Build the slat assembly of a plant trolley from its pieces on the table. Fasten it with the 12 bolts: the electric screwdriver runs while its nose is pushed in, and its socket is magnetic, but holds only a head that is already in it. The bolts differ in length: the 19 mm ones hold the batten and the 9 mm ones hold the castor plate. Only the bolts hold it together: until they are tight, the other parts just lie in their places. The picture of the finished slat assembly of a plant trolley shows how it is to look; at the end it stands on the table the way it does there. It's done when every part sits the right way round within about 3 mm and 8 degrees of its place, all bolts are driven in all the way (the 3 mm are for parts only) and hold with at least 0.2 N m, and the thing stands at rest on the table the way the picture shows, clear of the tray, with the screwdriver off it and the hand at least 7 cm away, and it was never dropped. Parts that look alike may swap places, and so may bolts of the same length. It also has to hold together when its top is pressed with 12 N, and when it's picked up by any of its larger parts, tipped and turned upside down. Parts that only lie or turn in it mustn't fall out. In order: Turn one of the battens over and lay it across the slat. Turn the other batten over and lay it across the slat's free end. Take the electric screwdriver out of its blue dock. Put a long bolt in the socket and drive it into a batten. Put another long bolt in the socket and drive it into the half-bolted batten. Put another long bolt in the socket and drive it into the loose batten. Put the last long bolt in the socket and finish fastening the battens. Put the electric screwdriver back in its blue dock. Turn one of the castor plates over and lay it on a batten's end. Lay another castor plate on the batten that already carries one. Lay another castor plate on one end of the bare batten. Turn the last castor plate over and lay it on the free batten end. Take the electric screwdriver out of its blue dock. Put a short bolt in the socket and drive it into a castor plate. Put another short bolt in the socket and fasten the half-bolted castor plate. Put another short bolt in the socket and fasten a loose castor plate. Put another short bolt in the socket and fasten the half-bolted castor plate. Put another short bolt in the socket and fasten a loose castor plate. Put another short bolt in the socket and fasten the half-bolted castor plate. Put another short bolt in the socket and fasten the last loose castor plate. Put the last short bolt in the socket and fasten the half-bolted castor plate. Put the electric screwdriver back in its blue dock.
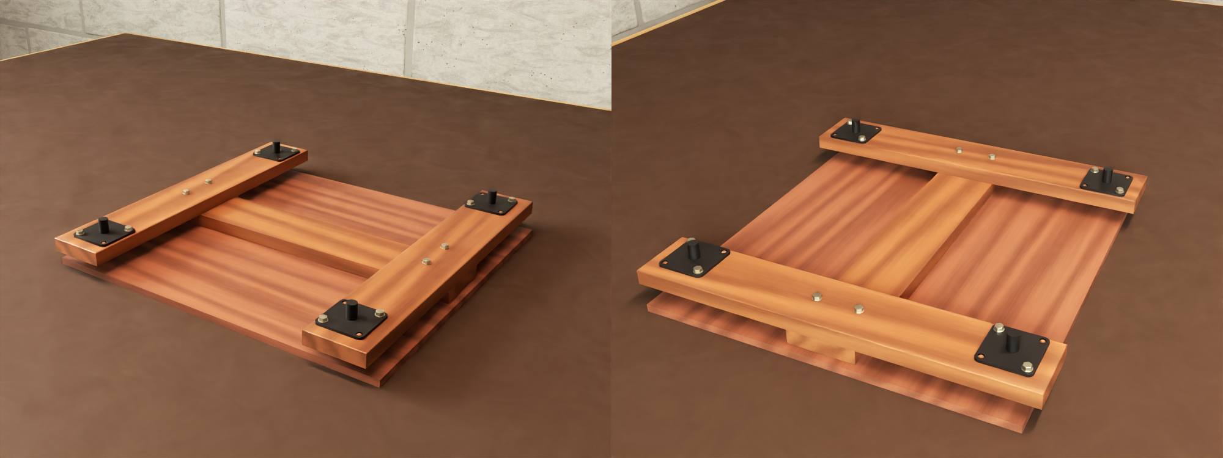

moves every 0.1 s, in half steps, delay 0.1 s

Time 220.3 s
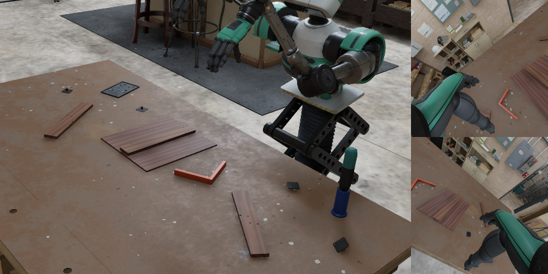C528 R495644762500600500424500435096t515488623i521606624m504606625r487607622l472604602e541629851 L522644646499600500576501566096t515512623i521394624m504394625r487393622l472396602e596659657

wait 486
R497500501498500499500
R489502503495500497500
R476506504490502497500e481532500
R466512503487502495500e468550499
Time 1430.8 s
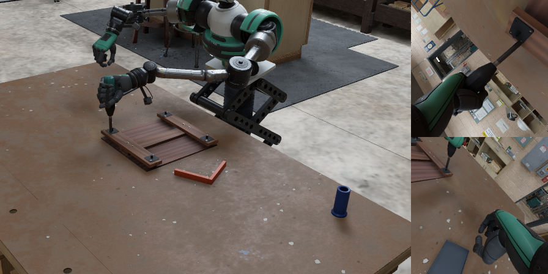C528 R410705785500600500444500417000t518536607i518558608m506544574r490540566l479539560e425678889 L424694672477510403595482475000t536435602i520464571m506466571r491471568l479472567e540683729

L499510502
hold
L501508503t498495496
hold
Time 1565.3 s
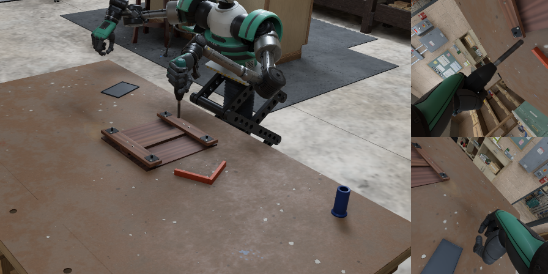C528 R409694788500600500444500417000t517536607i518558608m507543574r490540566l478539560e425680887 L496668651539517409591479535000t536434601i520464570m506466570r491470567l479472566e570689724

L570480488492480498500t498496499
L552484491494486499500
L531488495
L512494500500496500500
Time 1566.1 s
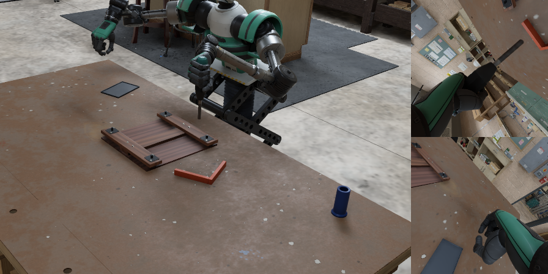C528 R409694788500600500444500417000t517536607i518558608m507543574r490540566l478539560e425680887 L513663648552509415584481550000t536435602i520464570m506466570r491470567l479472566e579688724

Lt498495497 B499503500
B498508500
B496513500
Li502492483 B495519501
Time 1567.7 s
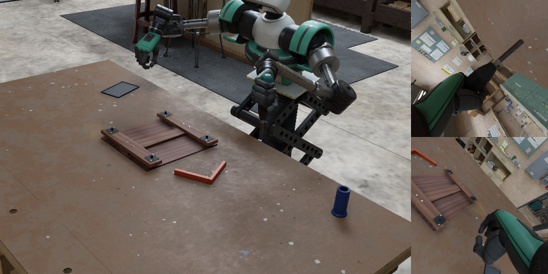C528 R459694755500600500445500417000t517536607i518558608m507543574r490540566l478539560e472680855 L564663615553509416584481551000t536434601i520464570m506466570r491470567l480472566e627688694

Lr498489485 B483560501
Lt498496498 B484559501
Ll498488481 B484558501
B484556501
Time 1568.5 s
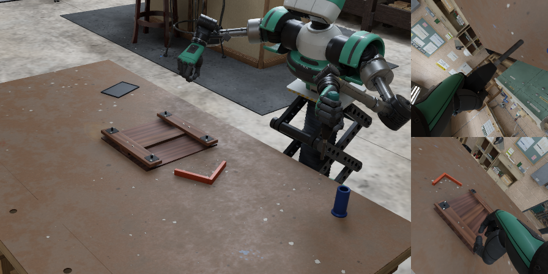C528 R498694729500600500445500416000t517536607i518558608m507543574r490540566l478539560e513680827 L605663590553509416584481551000t536435601i520464570m506466570r491470567l479472566e669688667

Lt498496498 B490537500
Lr499489484 B491532500
B492526501
B494520501
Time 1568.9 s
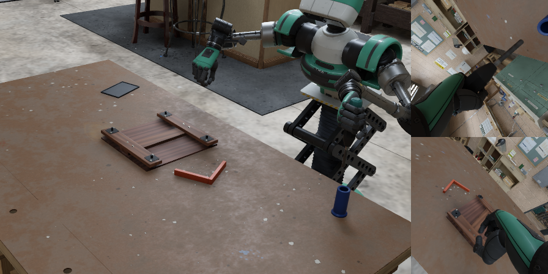C528 R513694719500600500445500416000t517536607i518558608m507543574r490540566l478539560e527680818 L620663580553509416584481551000t536435602i520464570m506466570r491470567l479472566e683688658

B496515500
Li501491483m499490486 B498509500
hold
hold
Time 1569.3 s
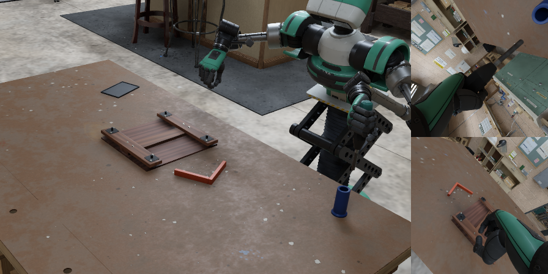C528 R518694715500600500445500416000t517536607i518558608m507543574r490540566l478539560e533680814 L625663577554509416584481551000t536435602i520464570m505466570r491470567l479472566e689688654

hold
hold
hold
hold
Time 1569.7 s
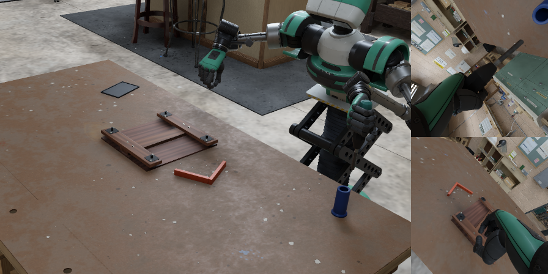C528 R517694716500600500445500416000t517536607i518558608m507543574r490540566l478539560e533680814 L624663577554509416584481551000t536435602i520464570m505466570r491470567l479472566e689688654

hold
hold
hold
Lm500490486
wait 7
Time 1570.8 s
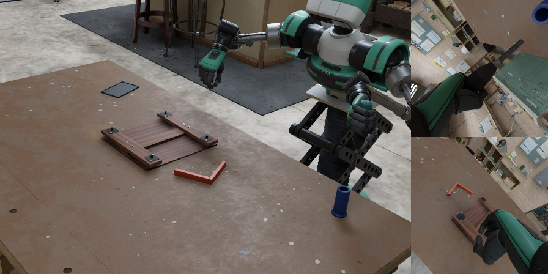C528 R517694716500600500445500416000t517536607i518558608m507543574r490540566l478539560e533680814 L624663577554509416584481551000t536435602i520464570m505466570r491470567l479472566e689688654

hold
hold
Lt497496498
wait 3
L496502502
L485512502501502503500
L480524502501504503500
L487532502
L495534501i502492483
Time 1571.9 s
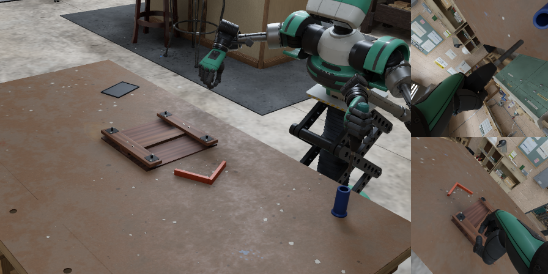C528 R517694716500600500445500416000t517536607i518558608m507543574r490540566l478539560e533680814 L622666577553509415584482550000t536435602i520464570m505466570r491470567l479472566e688689655

L500530500t498496498
L502520501
L502508501
hold
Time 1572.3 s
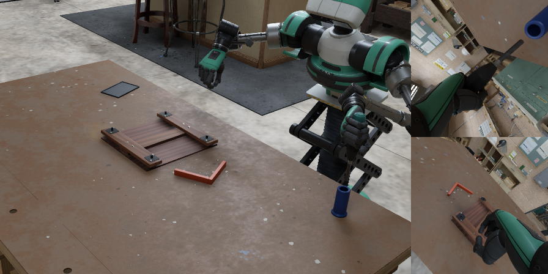C528 R517694716500600500445500416000t517536607i518558608m507543574r490540566l478539560e533680814 L621673577552509415585482550000t536435602i520464570m505466570r491470567l479472566e689691656

hold
hold
hold
Lm500490485
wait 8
Lt498496497
L501508503
L501530503
L499548502
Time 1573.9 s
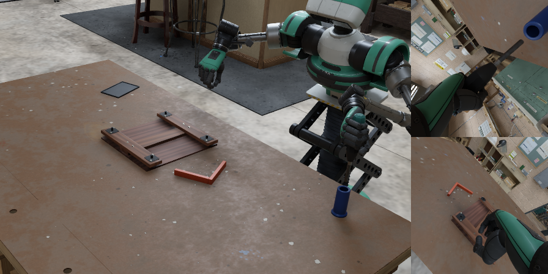C528 R517694716500600500445500416000t517536607i518558608m507543574r490540566l478539560e533680814 L621674577552509415585482550000t536435601i520464570m506466570r491470567l479472566e690691656

L499552502
L501554503
L502558504
L502552504m500490486
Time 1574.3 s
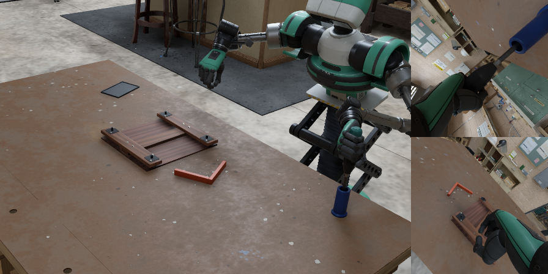C528 R517694716500600500445500416000t517536607i518558608m507543574r490540566l478539560e533680814 L621685577552509415585482550000t536435601i520464570m506466570r491470567l479472566e692694657

L501540503
L501530503t499496498
L501526503
L499520502
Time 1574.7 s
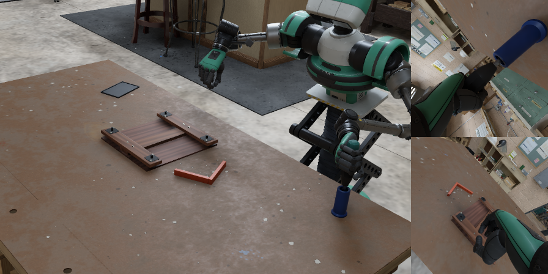C528 R517694716500600500445500416000t517536607i518558608m507543574r490540566l478539560e533680814 L621695577552509415585482550000t536435601i520464570m506466570r491470567l479472566e693697659

L500518500r499490483
L500512500t498496498
hold
hold
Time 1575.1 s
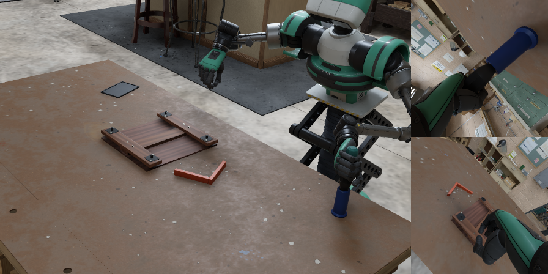C528 R517694716500600500445500416000t517536607i518558608m507543574r490540566l478539560e533680814 L621699577552509415585482550000t537435601i520464570m506466570r491470567l479472566e694699660

Li501491483
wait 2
L502498501500500500500t498501502i500498499m500495495r499494494l499492489
Lt498511510i500502516m500496506r499498500l499492490
L501498503500500500500t495534523i501483545m499484534r499494521l499496502
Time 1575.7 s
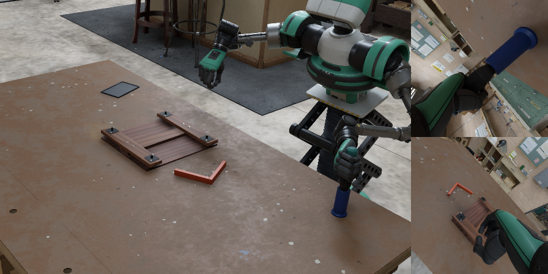C528 R517694716500600500445500416000t517536607i518558608m507543574r490540566l478539560e533680814 L621700577552509415585482550000t536437603i520464572m506465572r491470569l479470567e694699660

L503498499t485559521i503448553m499455550r497472546l498487527
Lt486560510i503436535m498435543r497440550l495456540
Lt487541499i500454508m499447519r498432529l492432528
Lt491520496i499479497l495446507
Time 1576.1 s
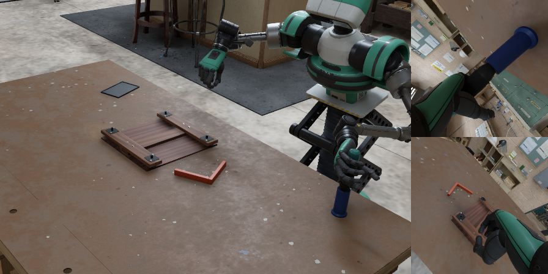C528 R517694716500600500445500416000t517536607i518558608m507543574r490540566l478539560e533680814 L621699577552509415585482550073t523498626i522409627m504411626r487427622l474442606e694699660

Lt493509497m500490499l499471493
Lt496505499i500495499r500493499l501489495
hold
Li500498499
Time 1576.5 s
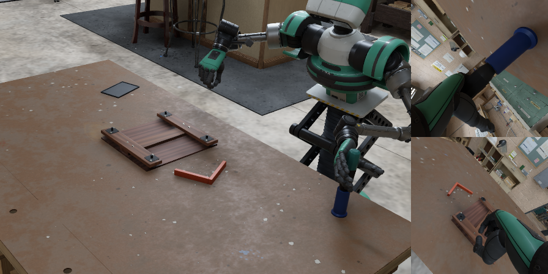C528 R517694716500600500445500416000t517536607i518558608m507543574r490540566l478539560e533680814 L621699577552509415585482550096t515512623i521396625m504394625r488394622l471396603e694699660

L495500509
L487500522
L480500533
L478498536e487504499
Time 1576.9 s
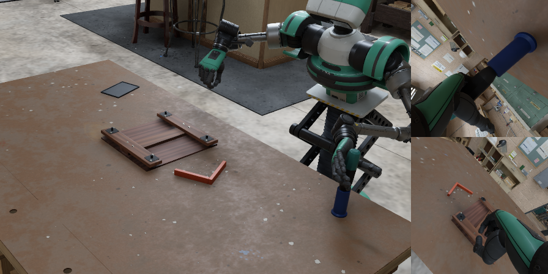C528 R517694716500600500445500416000t517536607i518558608m507543574r490540566l478539560e533680814 L619700580552509415585482550096t515512623i521399626m504394625r488393622l471396602e693699660

L472494544
L462488556
L456484569
L455474578
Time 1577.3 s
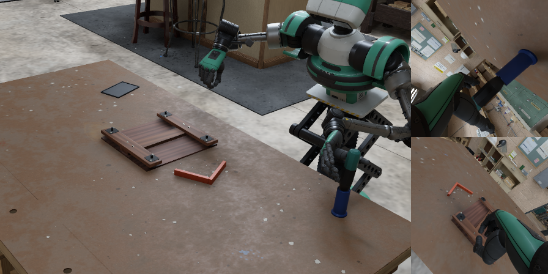C528 R517694716500600500445500416000t517536607i518558608m507543574r490540566l478539560e533680814 L612698590552509415585482550096t515512623i521399626m504394625r488393622l471396602e689701660

L461458570
L471438548
L483432525
L492446514
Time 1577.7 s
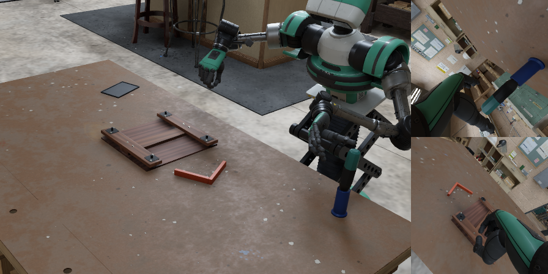C528 R517694716500600500445500416000t517536607i518558608m507543574r490540566l478539560e533680814 L605688603552509415585482550096t515512623i521399626m504394625r488393622l471396602e680703660

L499466506
hold
L500496500
hold
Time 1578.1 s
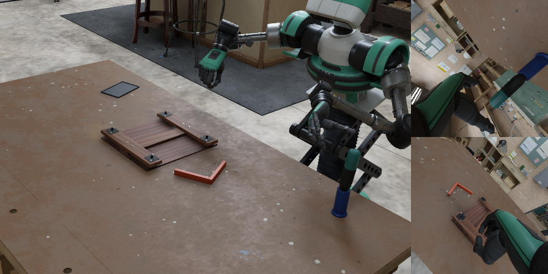C528 R517694716500600500445500416000t517536607i518558608m507543574r490540566l478539560e533680814 L604682604552509415585482550096t515512623i521399626m504394625r488393622l471396602e677701659

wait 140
Rt500498500i500502500
R500498500t500496500i499504500
R500496500t500498500i500502500
R502492501t500493500i499506500
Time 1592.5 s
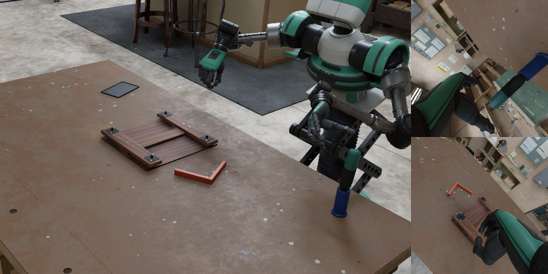C528 R517694716500600500445500416003t517534606i518560608m507543574r490540566l478539560e533680814 L604683604552509415585482550096t515512623i521399626m504394625r488393622l471396602e677701659

R501488503t500497500i500502500
R501488503t500493501i499507500
R500490500t500498500i500502500
R501490498t499494500i499507500
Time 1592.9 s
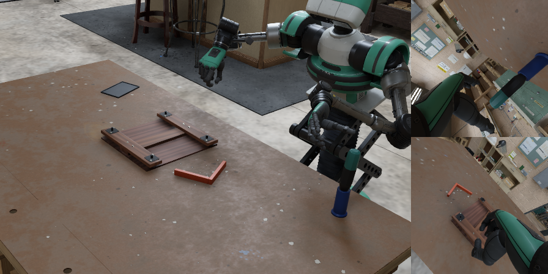C528 R517692716500600500445500416012t517528607i517566608m507543574r490540566l478539560e532679814 L604682604552509415585482550096t515512623i521399626m504394625r488393622l471396602e677701659

R500488500t500498500i500502500
R501486503t499494500i499506500
R501486503t500498500i500501500
R502488501t499494500i499506500
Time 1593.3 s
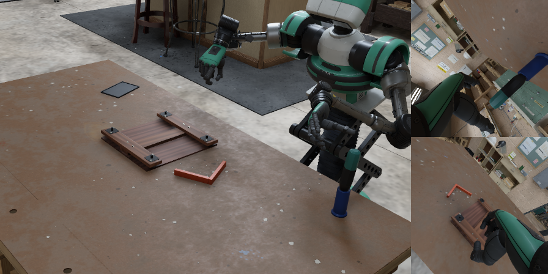C528 R517689716500600500445500416019t517523607i517571608m507543574r490540566l478539560e532678813 L604683604552509415585482550096t515512623i521399626m504394625r488393622l471396602e677701659

R501490498t500498500i500502500
R501490498t499494501i499506500
R500490500t500498500i500501499
R500492500t499494503i499506503
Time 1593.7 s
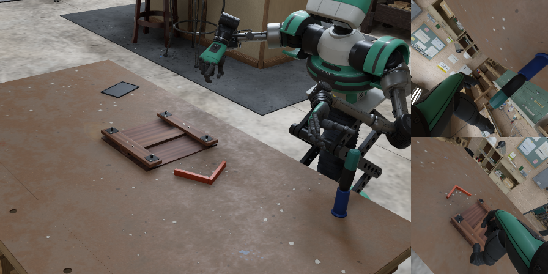C528 R518688716500600500445500416025t516519607i516575608m507543574r490540566l478539560e532678812 L604683604552509415585482550096t515512623i521399626m504394625r488393622l471396602e677701659

R500494500t499491510i499510512
Rt499488515i499515517
Rt502484513i500513512
Rt502483507i500515504
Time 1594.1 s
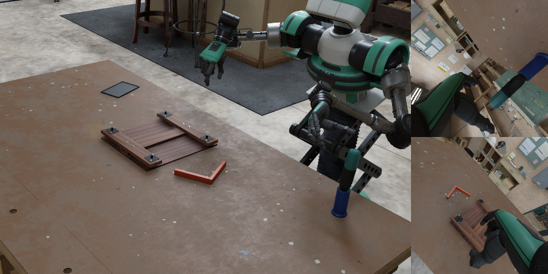C528 R518686716500600500445500416046t515506620i515591623m507543574r490540566l478539560e532677812 L604683604552509415585482550096t515512623i521399626m504394625r488393622l471396602e677701659

Rt502484501i501513499
Rt498491498i500508498
Rt498496499
hold
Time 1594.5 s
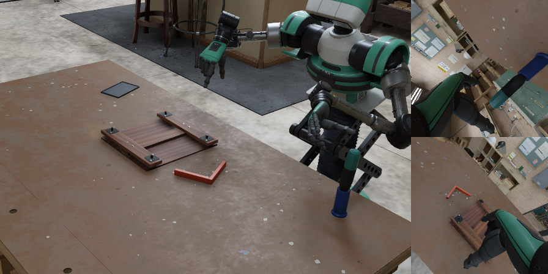C528 R518686716500600500445500416069t516489623i515603624m507543574r490540566l478539560e532677812 L604683604552509415585482550096t515512623i521399626m504394625r488393622l471396602e677701659

hold
hold
hold
hold
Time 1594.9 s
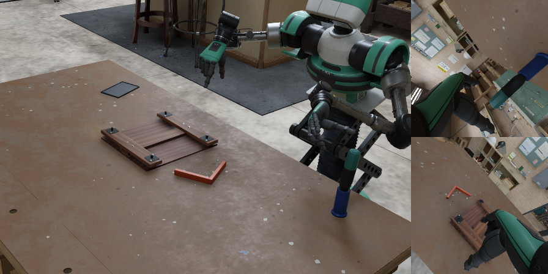C528 R518687716500600500445500416069t515488623i515601625m507543574r490540566l478539560e532677812 L604683604552509415585482550096t515512623i521399626m504394625r488393622l471396602e677701659

hold
hold
hold
hold
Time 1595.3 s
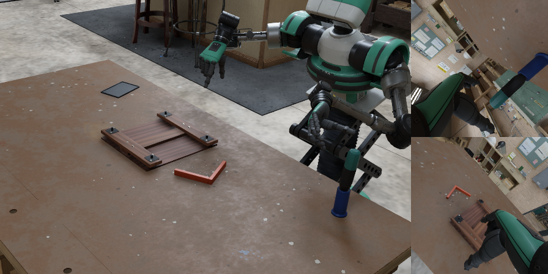C528 R518687716500600500445500416069t515488623i515601625m507543574r490540566l478539560e532677812 L604683604552509415585482550096t515512623i521399626m504394625r488393622l471396602e677701659

done
